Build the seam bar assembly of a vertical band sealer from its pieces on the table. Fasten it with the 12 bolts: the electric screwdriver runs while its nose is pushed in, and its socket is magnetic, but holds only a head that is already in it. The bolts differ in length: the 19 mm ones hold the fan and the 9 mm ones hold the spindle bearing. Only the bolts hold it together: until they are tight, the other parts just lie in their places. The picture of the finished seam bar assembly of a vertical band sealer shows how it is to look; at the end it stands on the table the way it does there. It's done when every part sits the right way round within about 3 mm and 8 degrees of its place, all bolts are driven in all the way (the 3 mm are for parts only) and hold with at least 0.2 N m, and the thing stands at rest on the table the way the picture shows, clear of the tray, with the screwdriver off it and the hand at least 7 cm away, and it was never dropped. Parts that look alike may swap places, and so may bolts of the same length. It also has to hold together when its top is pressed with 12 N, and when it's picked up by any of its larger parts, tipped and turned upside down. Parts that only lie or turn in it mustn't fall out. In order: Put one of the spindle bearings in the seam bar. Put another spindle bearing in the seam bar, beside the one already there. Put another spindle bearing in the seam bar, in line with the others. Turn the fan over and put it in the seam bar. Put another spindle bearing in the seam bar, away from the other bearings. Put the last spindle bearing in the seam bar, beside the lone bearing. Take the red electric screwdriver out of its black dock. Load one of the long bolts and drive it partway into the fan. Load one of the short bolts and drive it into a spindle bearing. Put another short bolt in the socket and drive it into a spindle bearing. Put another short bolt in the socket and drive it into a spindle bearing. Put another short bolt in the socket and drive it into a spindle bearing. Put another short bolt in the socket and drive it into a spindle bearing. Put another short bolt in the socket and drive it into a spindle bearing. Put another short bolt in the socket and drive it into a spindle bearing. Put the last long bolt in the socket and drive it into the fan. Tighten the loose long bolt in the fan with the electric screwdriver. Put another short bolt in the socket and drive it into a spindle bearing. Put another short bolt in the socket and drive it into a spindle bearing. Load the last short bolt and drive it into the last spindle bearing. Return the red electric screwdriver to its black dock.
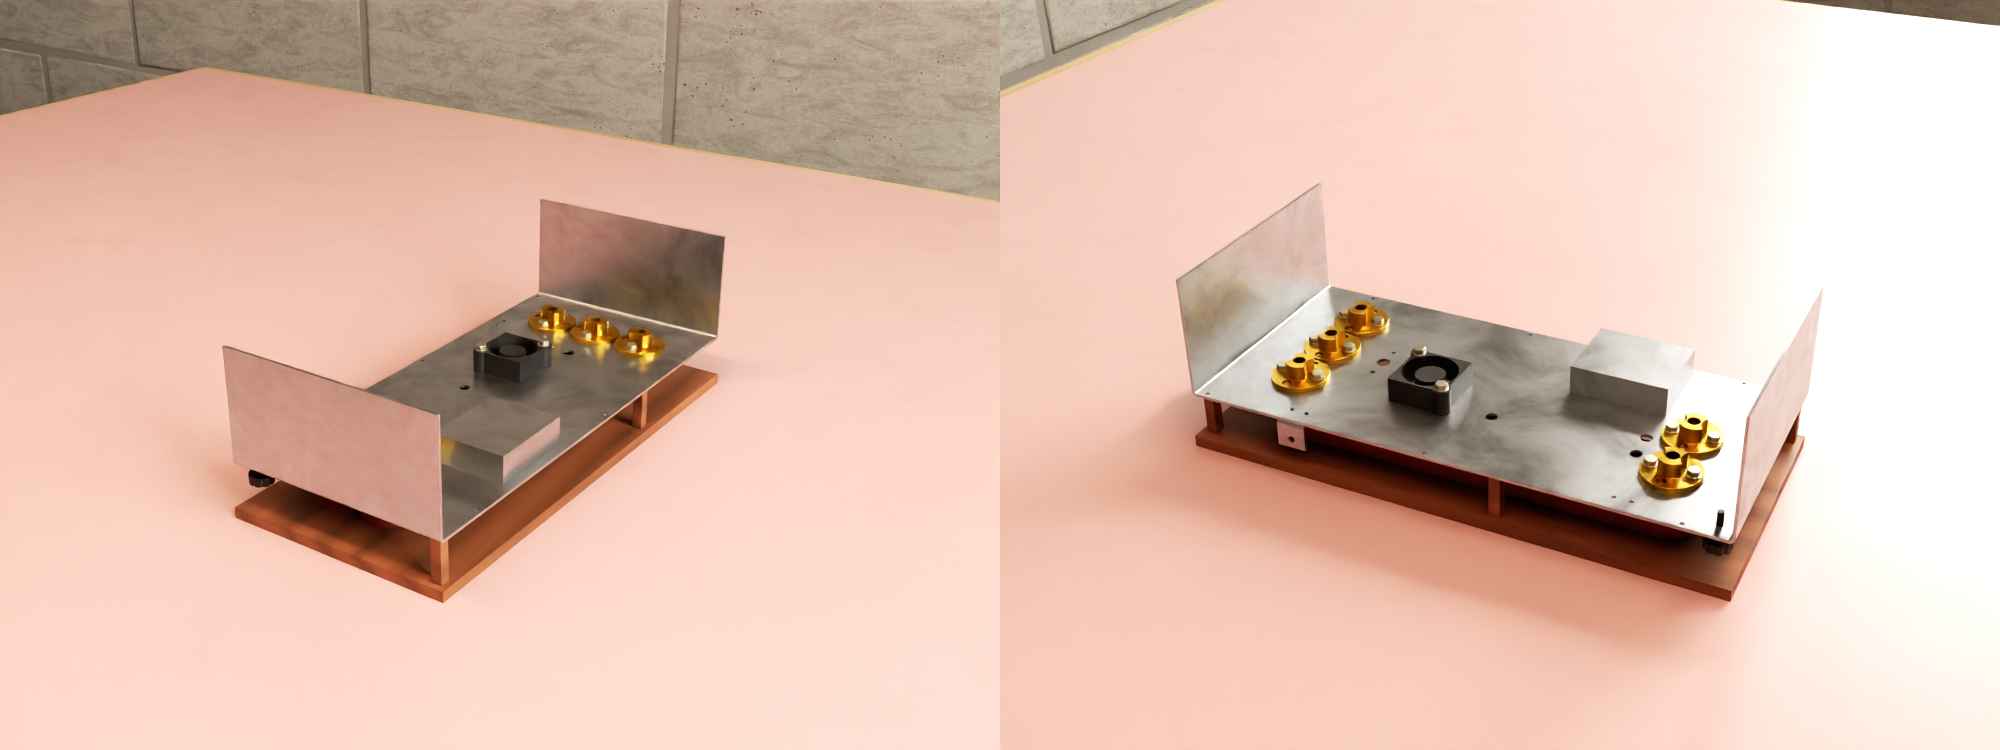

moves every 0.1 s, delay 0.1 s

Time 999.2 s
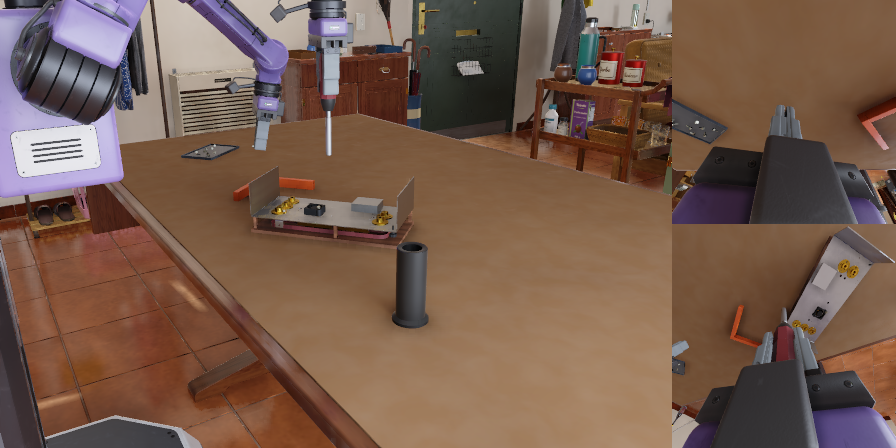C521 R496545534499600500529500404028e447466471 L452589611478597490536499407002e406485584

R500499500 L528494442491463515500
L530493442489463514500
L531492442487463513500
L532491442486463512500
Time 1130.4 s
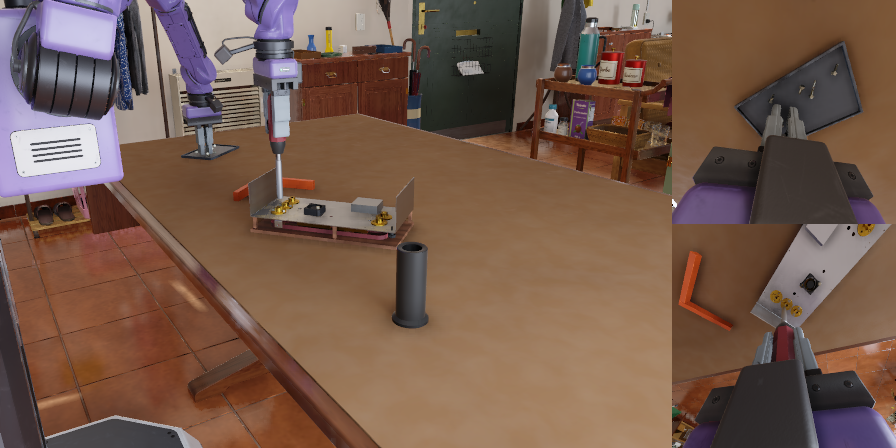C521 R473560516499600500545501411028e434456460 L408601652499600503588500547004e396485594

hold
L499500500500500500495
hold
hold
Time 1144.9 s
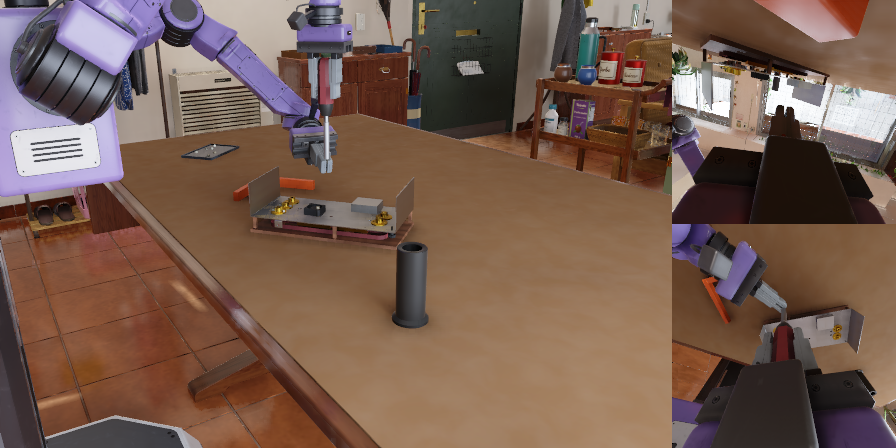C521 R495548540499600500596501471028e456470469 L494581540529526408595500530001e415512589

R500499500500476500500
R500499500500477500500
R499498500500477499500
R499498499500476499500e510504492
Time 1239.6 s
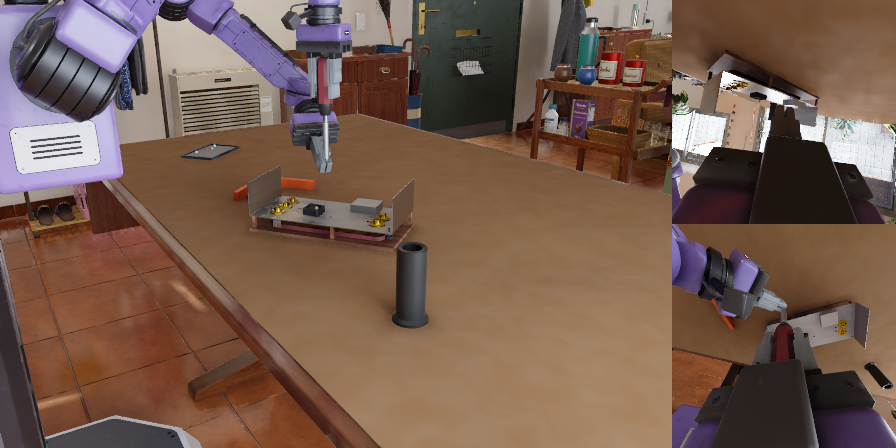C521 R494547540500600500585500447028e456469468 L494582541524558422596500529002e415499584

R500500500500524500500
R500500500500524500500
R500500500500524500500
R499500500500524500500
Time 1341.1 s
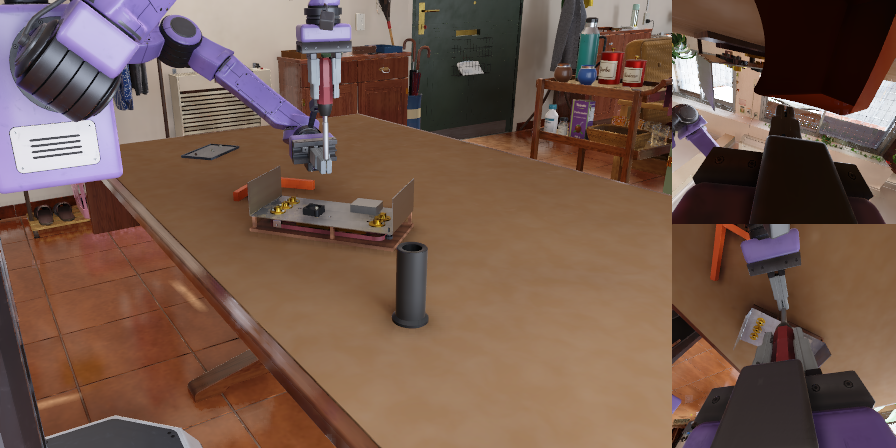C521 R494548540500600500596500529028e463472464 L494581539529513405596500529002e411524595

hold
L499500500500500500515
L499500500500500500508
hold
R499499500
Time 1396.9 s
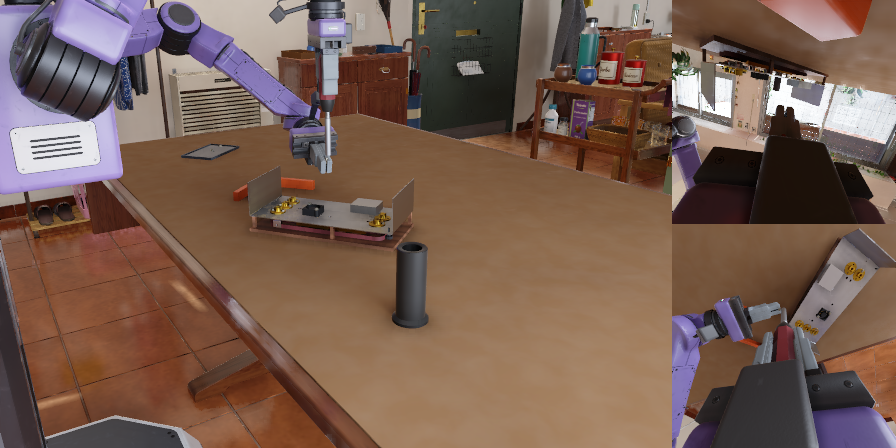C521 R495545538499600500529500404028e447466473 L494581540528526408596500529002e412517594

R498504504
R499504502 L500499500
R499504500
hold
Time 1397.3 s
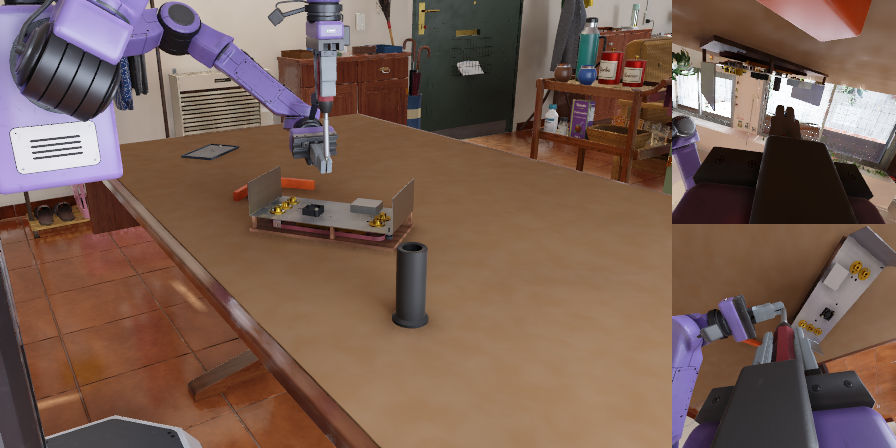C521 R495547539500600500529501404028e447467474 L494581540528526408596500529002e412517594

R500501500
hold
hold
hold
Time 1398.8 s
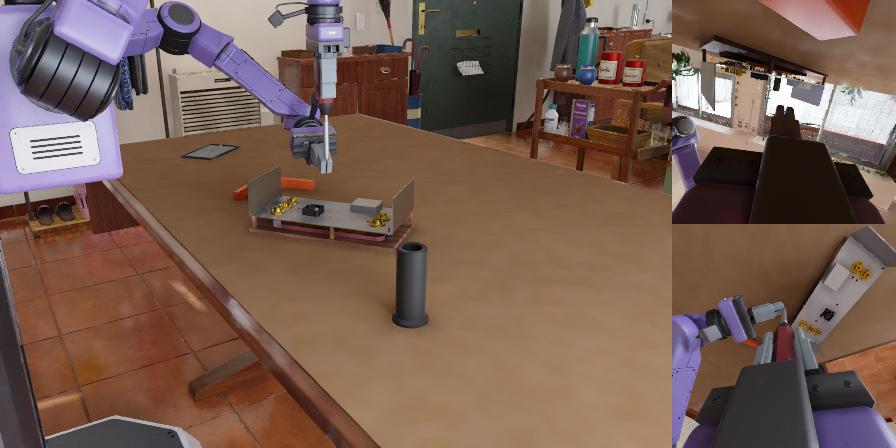C521 R494547539500600500532500405028e448467474 L494581540528527408596500529002e412517594

R500500500500479500500
R500500500500477500500
R500500500500476500500
R499500500500476500500
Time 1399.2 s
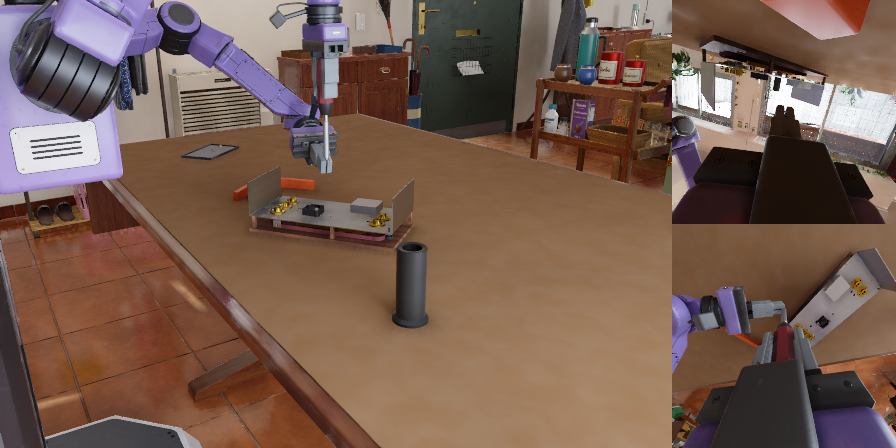C521 R495547539500600500553500415028e450467472 L494581540528527408596500529002e412517594

R499500500500476500500
R499500500500476500500
R500500500500476500500
R500500500500476500500
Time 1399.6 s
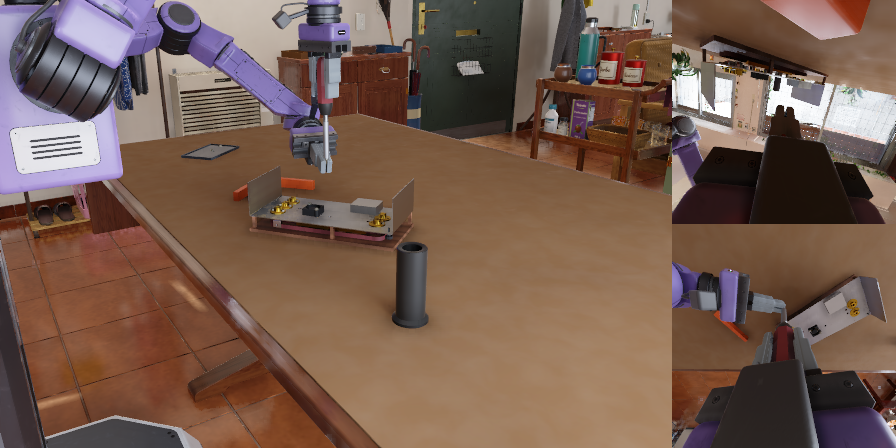C521 R495547539500600500574500433028e453468471 L494581540528526408596500529002e412517594

R500499500500476500500
R500499500500476500500
R500499500500476500500
R499499500500476500500
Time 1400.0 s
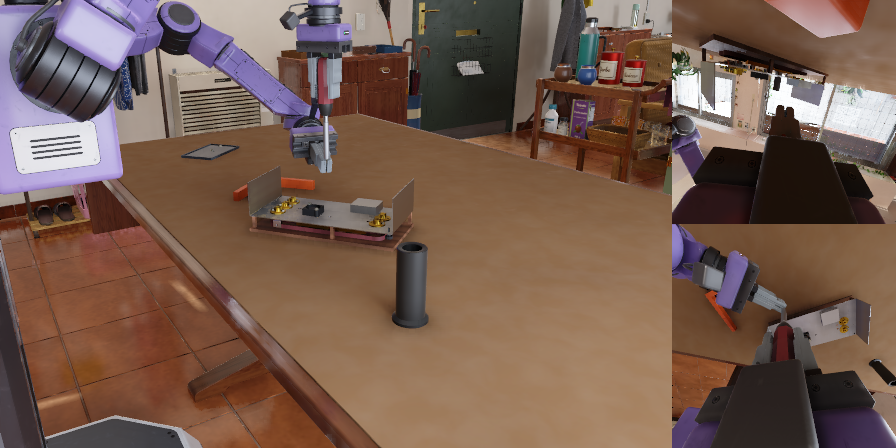C521 R495547540500600500589500455028e455469469 L494581540528526408596500529001e412517594

R500499500500476500500
R499499499500476500500
R499499499500476500500
R499499499500476500500
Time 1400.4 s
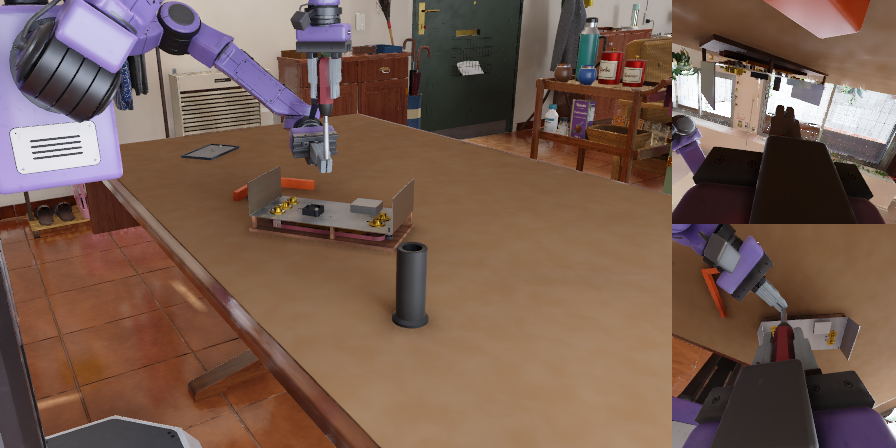C521 R495547540500600500598500481028e458469467 L494581540528526408596500529001e412517594

R499499500500476500500
R500499500500476500500
R500498500500477501500
R500499500500478501500
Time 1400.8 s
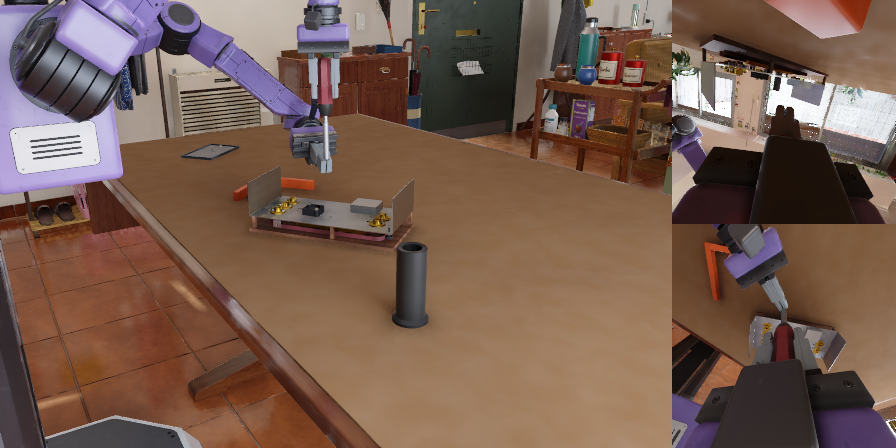C521 R494547540500600500600500508028e460471466 L494581540528526408596500529002e412517594

R499499500500481500500
hold
R499499500500494500500
hold
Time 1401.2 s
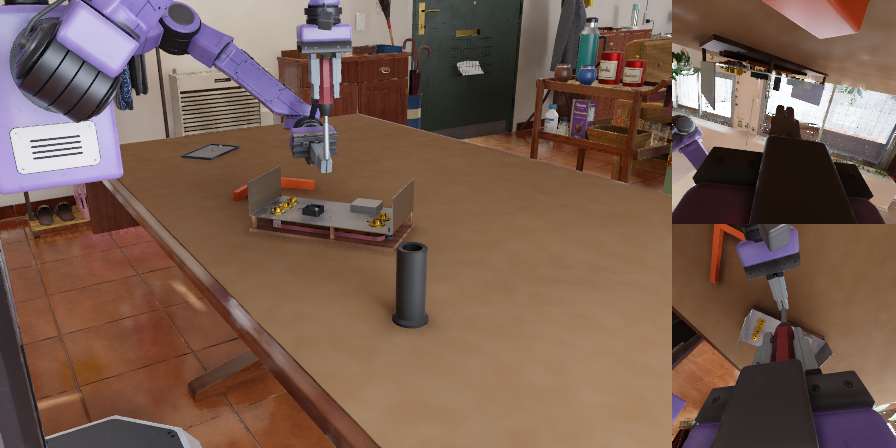C521 R494547540500600500596500527028e462471465 L494581540528526408596500529001e412517594

R500500500
hold
hold
hold
hold
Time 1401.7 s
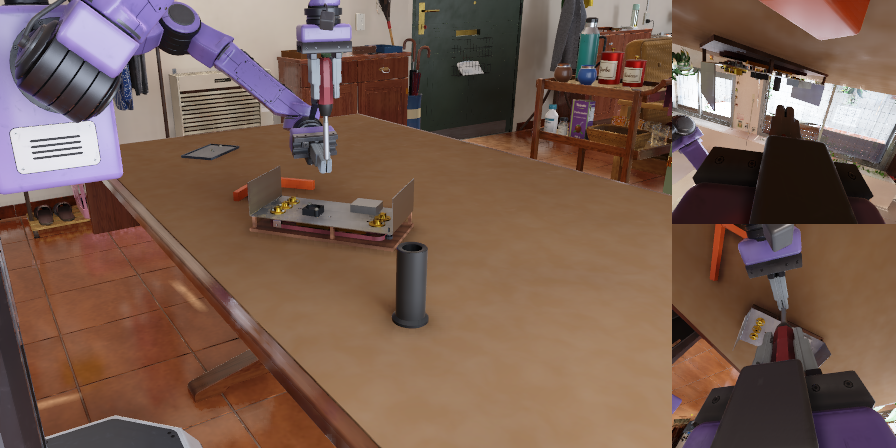C521 R495548540500600500596500528028e462472465 L494581540528527408596500529001e412517594

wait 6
L500500499500500500514
L500500499500500500508
hold
L499500500
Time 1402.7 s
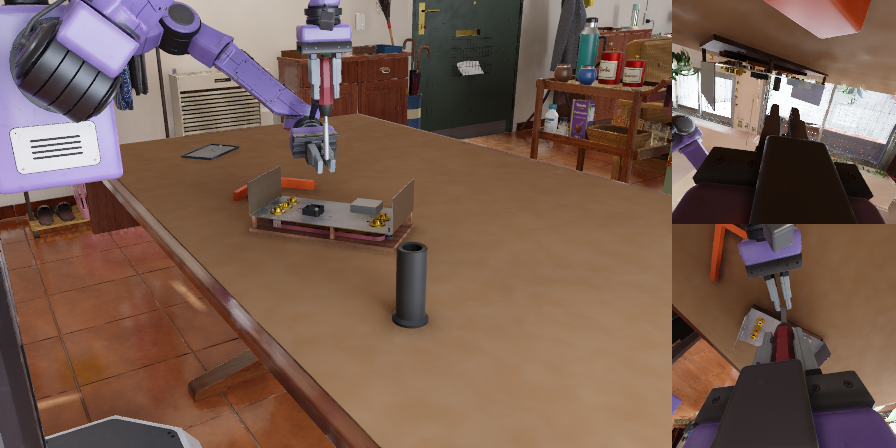C521 R494548540500600500596500528028e462472465 L494581540528527408596500529008e412517594

hold
hold
hold
hold
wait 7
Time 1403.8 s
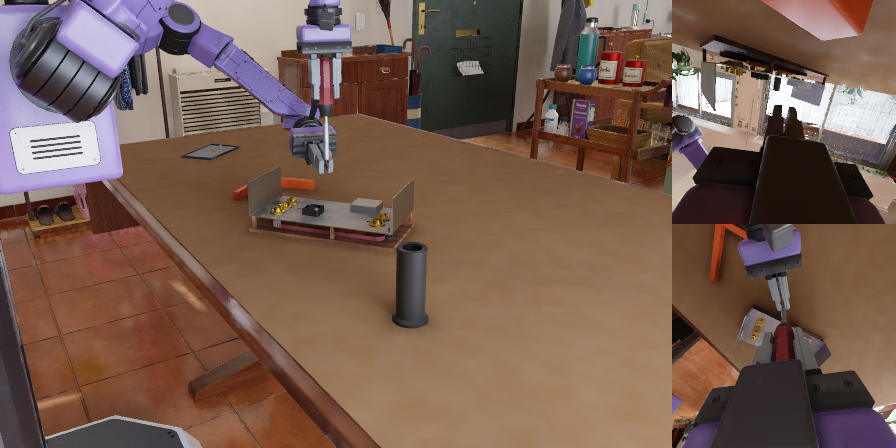C521 R495548540500600500596500528028e462472465 L494581540528527408596500529008e412517594

hold
hold
hold
hold
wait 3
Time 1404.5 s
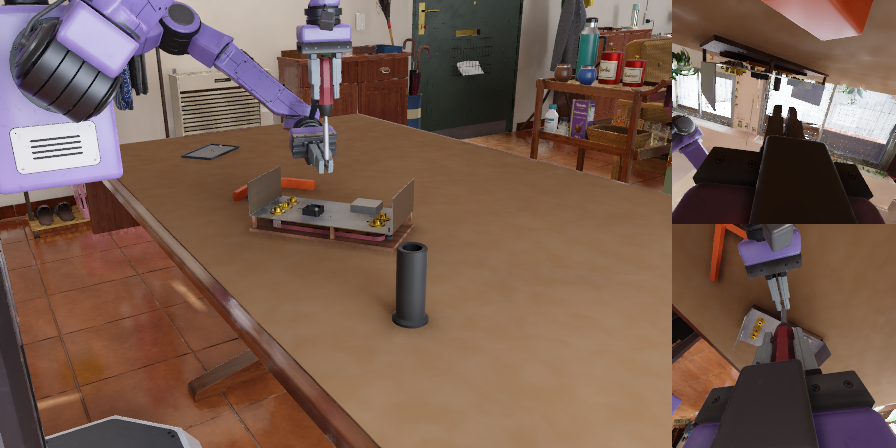C521 R495548540500600500596500528028e462472465 L494581540528527408596500529008e412517594

hold
hold
hold
hold
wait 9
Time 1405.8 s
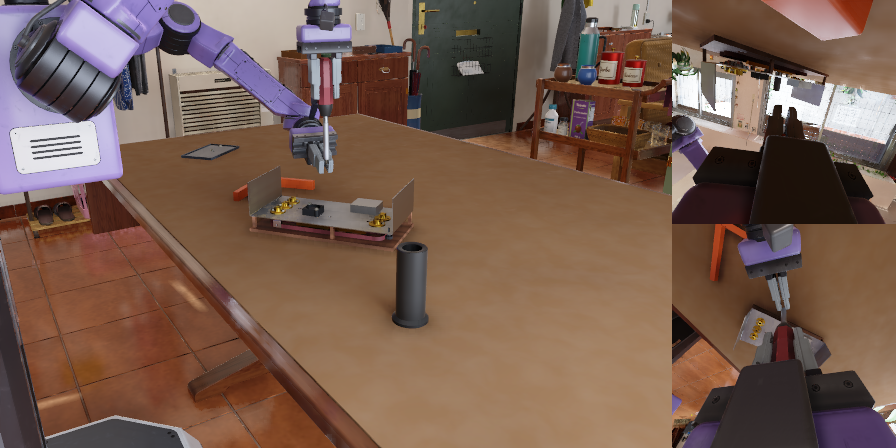C521 R495548540500600500596500528028e462472465 L494581540528527408596500529008e412517594

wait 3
L500499501
L499499503
R500498500 L498500507
R500496500 L496501510
R502494501500501500500 L493501516501501500500
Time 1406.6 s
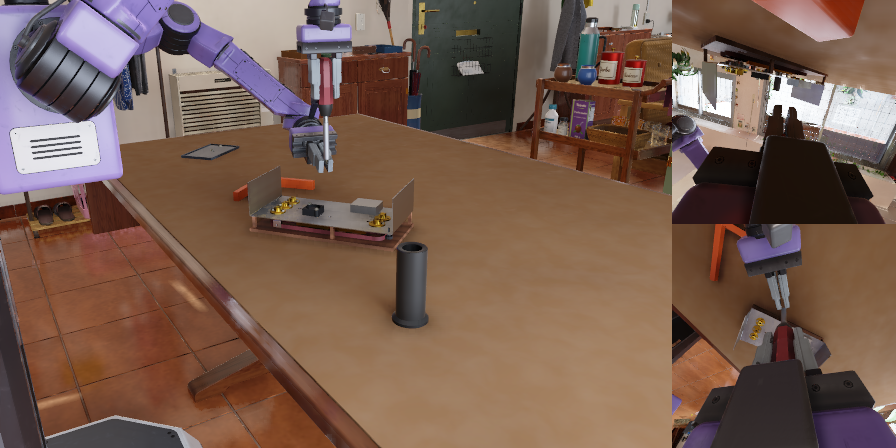C521 R495547540500600500596500528028e462472465 L493581541528527408596500529008e411517594

R505492502500503500500 L490502521502504501500
R513493504500509500500 L484502528505510501500
R524495507500516500500 L477503533508517502500
R537500508500524500500 L469505540512524501500
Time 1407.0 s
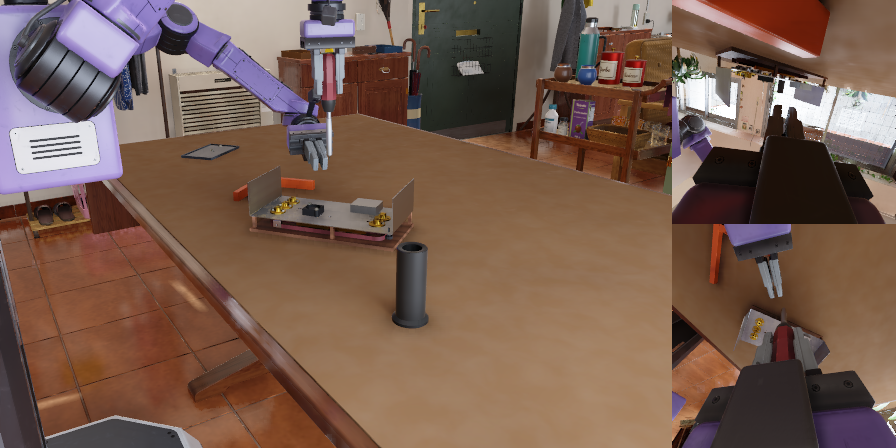C521 R498545541500600499598500520028e462473467 L489582550519531407598500520008e410517596

R548504508500531500500 L462507545515530501500
R554507503500536499500 L457508550517534500500
R556508496501540499500 L455508552519536499500
R551509484501541499500 L455507553519537497500
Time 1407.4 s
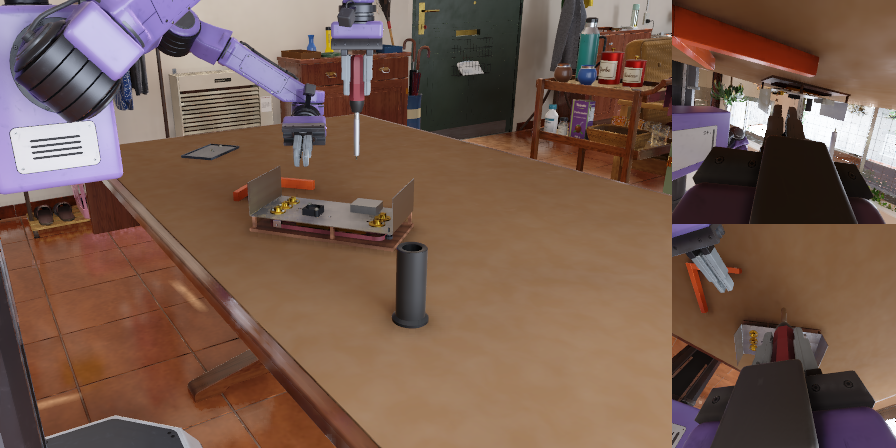C521 R515547542499600499599501483028e466482475 L476584565488547412599499486008e412518594

R544509471501541499500 L456506553519538495500
R534509458500541499500e511497480 L457505555518538493500
R523508449500542499500 L457503556517538491500
R511508443500542500500 L457502557515538490500
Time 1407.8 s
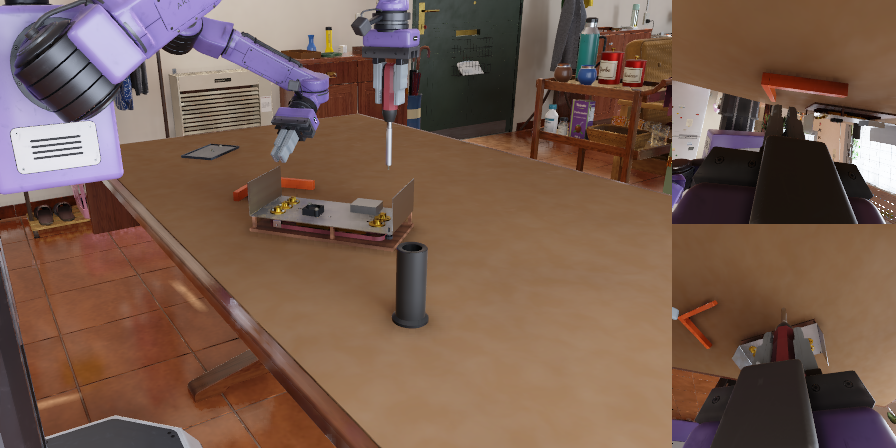C521 R527551531500600500580500440028e470484470 L462587582461565435585498447008e412515593

R500507441500541500500 L458502557514538488500
R489507440500541501500 L459502557513538487500
R480507440499541501500 L460503557512538485500
R474506442499540501500 L461502557510538484500e462467521
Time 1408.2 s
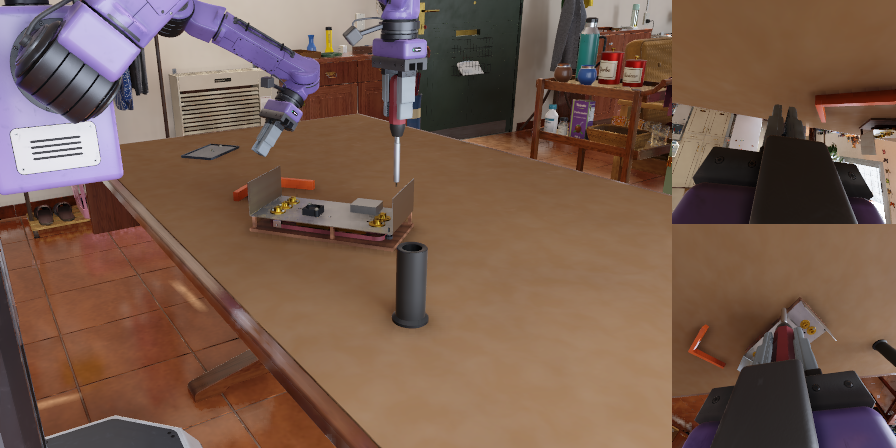C521 R526554512500600501544501410028e466472459 L449588601450579465556499417008e406504596

R471505445499539500500 L464501556508538483500
R473506453500534500500 L466501555506538482500
R477507461500528500500 L467502554505537481500
R484509473500520501500 L467504552503537481500e434492528
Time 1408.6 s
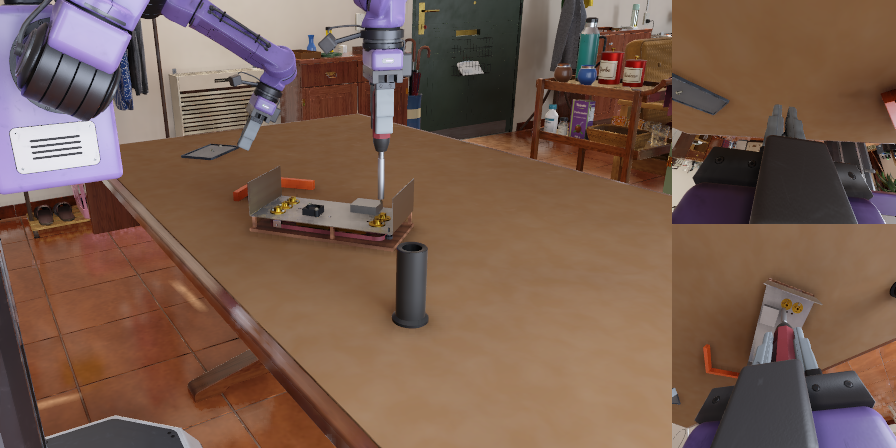C521 R517556495500600501505501400028e456462451 L437589619458590491518498402008e391496604

R490511483499512501500 L468505550501537481500
R495510492499506500500 L469507549499537481500
R498508497 L469508549497537482500
L469509548495537482500
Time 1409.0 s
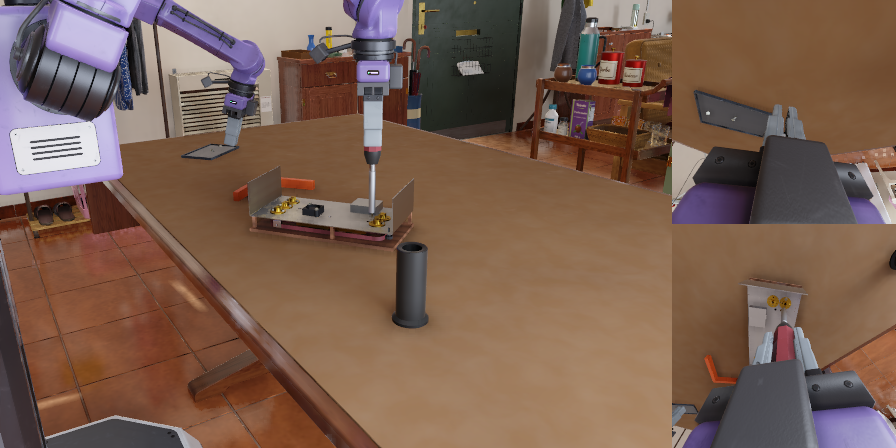C521 R514560491500600500494500400028e455462451 L427591636478597504476498403008e367498613

R500501500500500500500 L468509546494536483500e431537512
L471510542493533485500
L473511537493528488500
L480512528495521492500
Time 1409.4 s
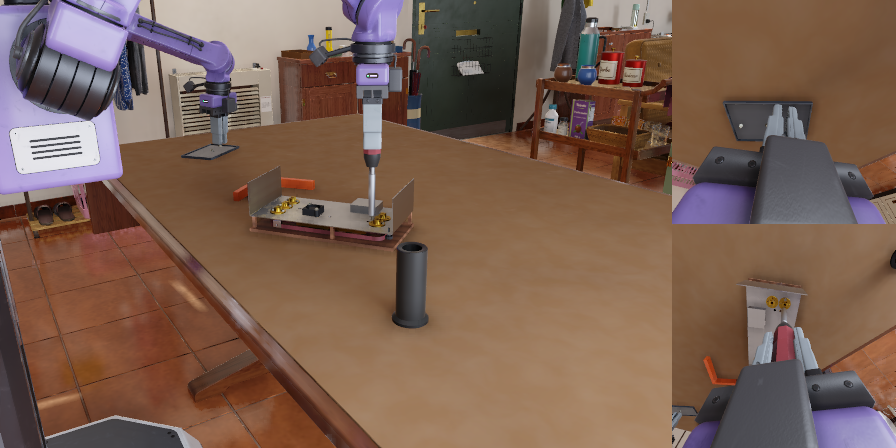C521 R514560491500600500494500400028e455462451 L417594650497600501441499419008e348509616

R500500500 L486512518497514495500
L493509510498508497500
L497507504
L499504502
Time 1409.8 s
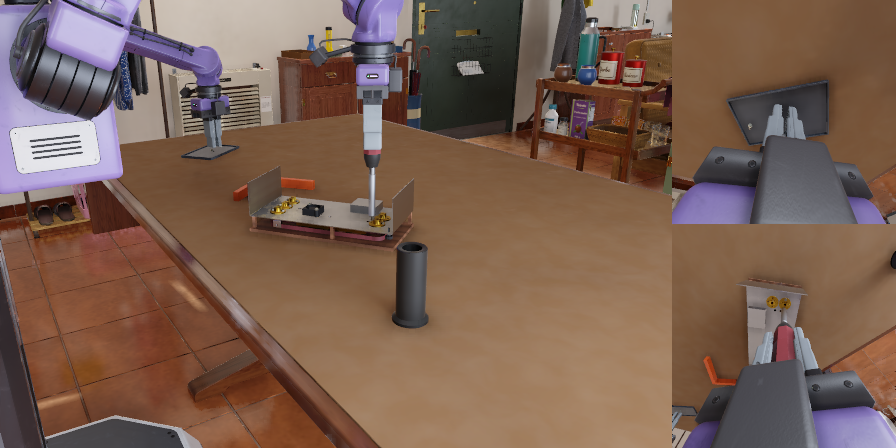C521 R514561491500600500494500400028e455462451 L414597655502600497431499427008e345512616

hold
hold
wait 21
R500500499
R500501498
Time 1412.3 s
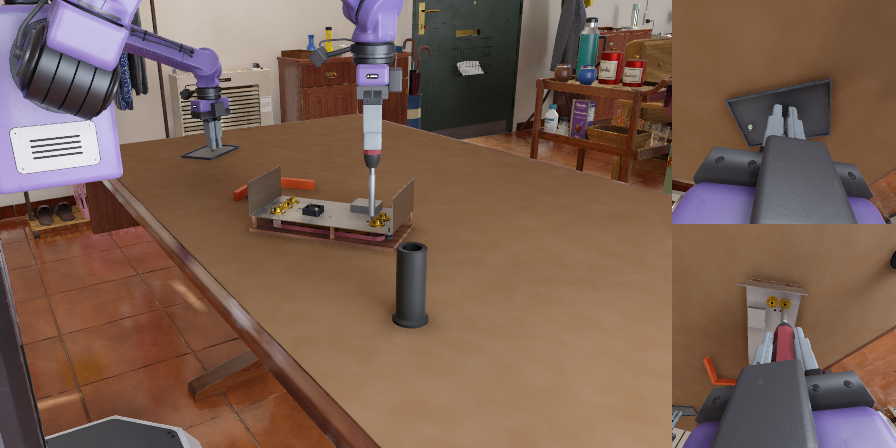C521 R514561491500600500494500400028e455462451 L414598655502600497431499427008e345512616

R500502498
R499502499
R499502499
R500501499
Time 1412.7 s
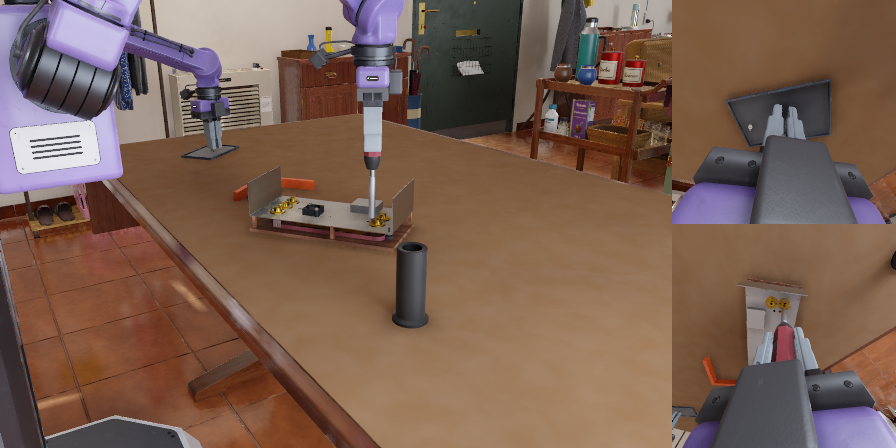C521 R514561491500600500494500400028e455462451 L414598655502600497431499427008e345512616

hold
R501500500
R501500501
hold
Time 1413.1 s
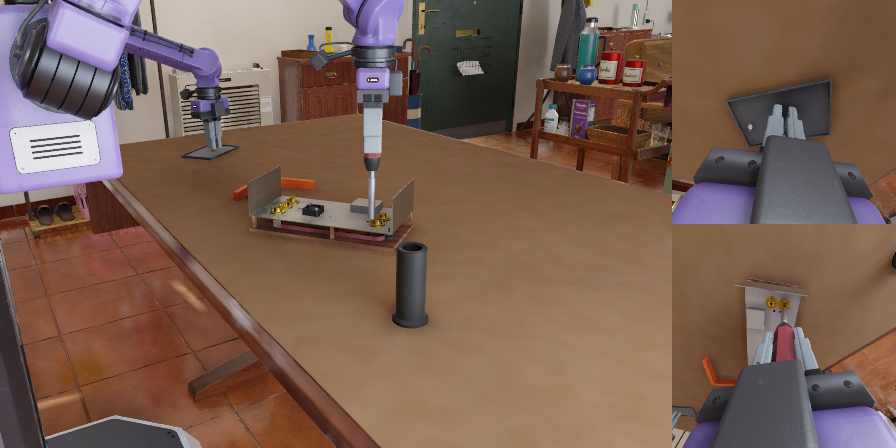C521 R515562491499600500494500400028e456462451 L414598655502600497431499427008e345512616

R500499502
R499499501
R498499501
R498500499
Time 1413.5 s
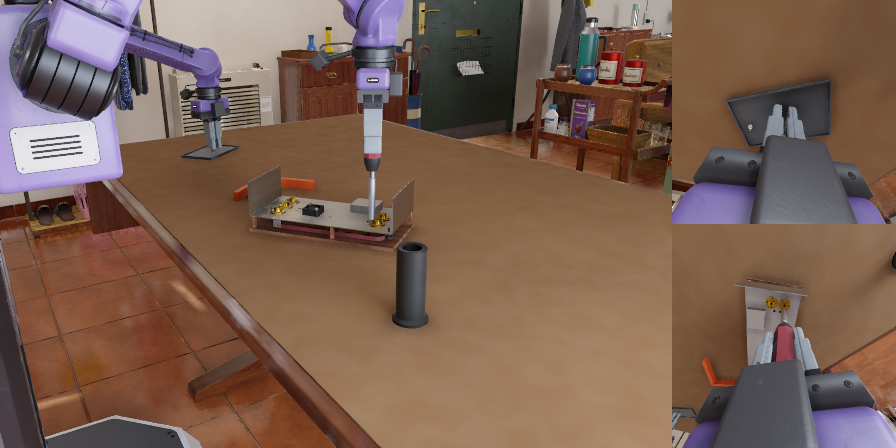C521 R514562491500600500494500400028e456462452 L414598655502600497431499427008e345512616

R498500498
R499500498
R501500498
R502500498
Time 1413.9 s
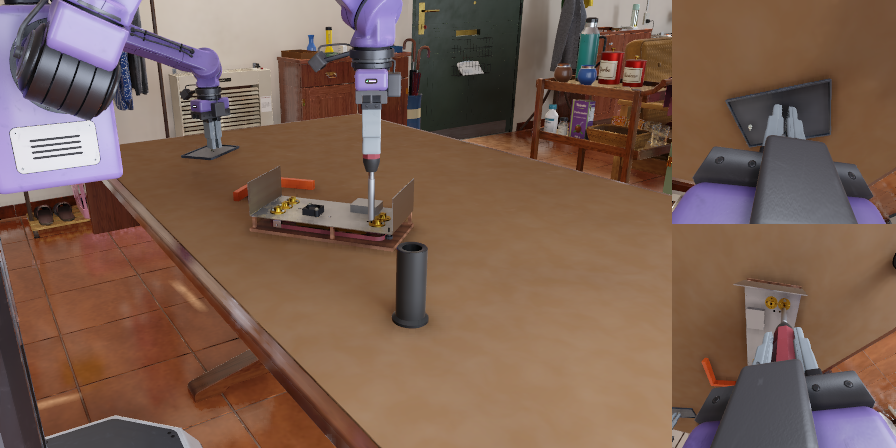C521 R514562491500600500494500400028e455462451 L414598655502600497431499427008e345512616

R502500500
hold
R500500501
hold
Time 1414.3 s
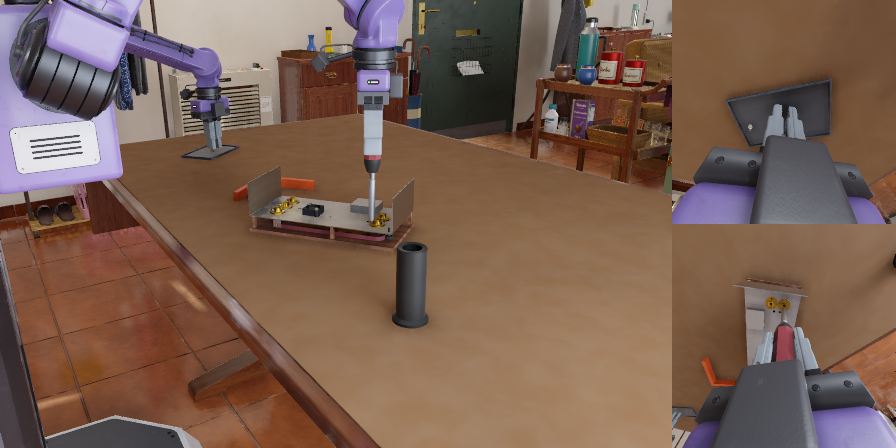C521 R515563491499600500494500400028e456462451 L414598655502600497431499427008e345512616

hold
hold
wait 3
Re491499515
hold
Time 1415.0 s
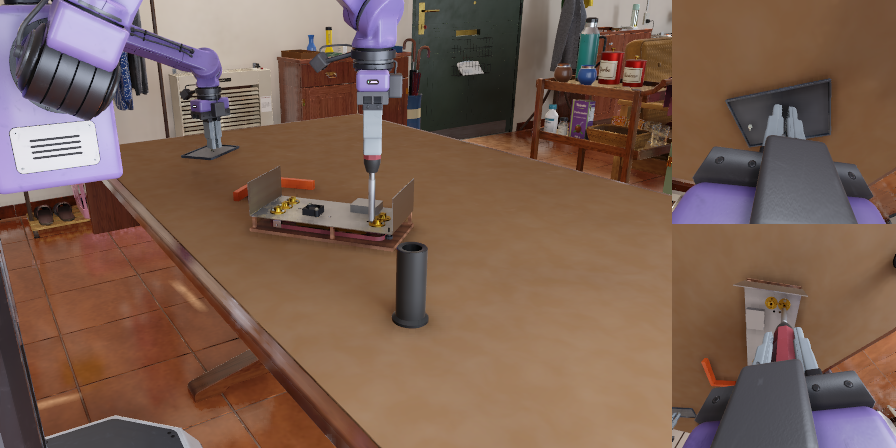C521 R514563491499600500494500400028e456462452 L414598655502600497431499427008e345512616

hold
hold
hold
R500500499
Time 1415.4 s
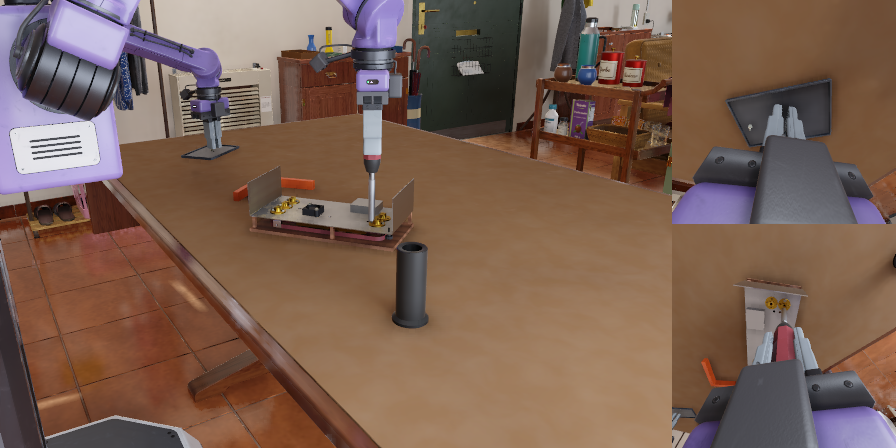C521 R514563491499600500494500400028e454462455 L414598655502600497431499427008e345513616

R500503500
R500506500
R500509500
R500509500
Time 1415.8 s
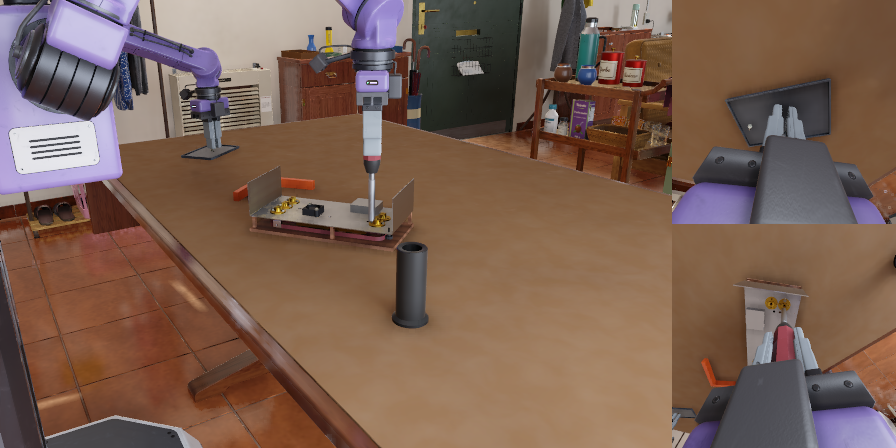C521 R514563491500600500494500400028e454462456 L413598655502600497431499427008e345513616

hold
R500505500
hold
R500506500
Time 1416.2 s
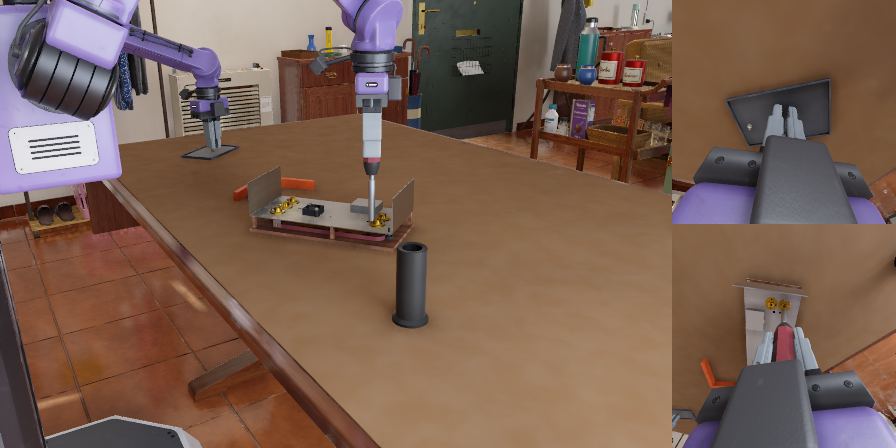C521 R514564491500600500494500400028e454462456 L413598655502600497431499427008e345513616

hold
hold
hold
hold
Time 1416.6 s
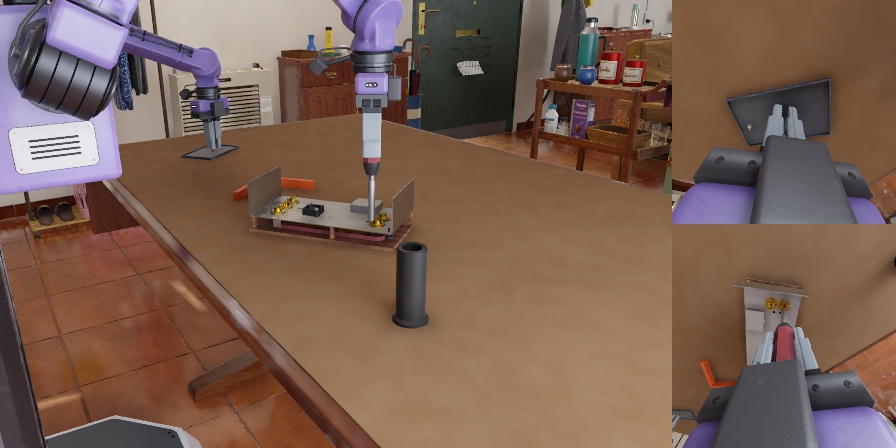C521 R514564491500600500494500400028e454462456 L413598655502600497431499427008e345513616

R501507500
hold
hold
R500506500
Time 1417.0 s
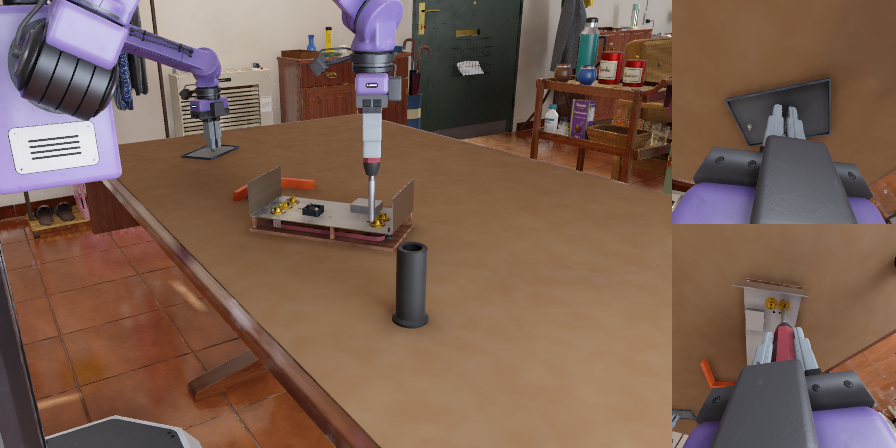C521 R514564491500600500494500400028e454462456 L413598655502600497431499427008e345513616

hold
hold
R500506500
hold
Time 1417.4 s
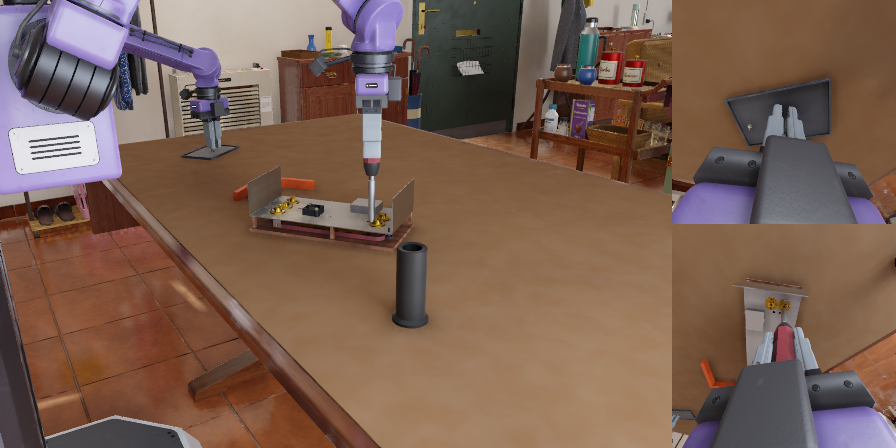C521 R514564491500600500494500400028e454462456 L413598655502600497431499427008e345513616

R500507500
hold
hold
hold
